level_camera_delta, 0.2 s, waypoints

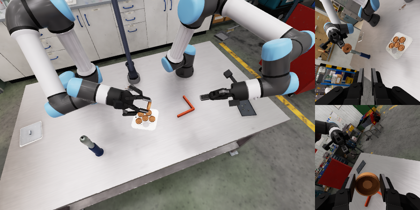R -73 491 351, 94 31 -11, -31 74 -60, 42. L 192 490 385, -93 37 9, 37 82 43, 13. Camera 829, -3 81 58, 100 4 0

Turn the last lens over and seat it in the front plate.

R496529509506504518488 L534518515489504486500
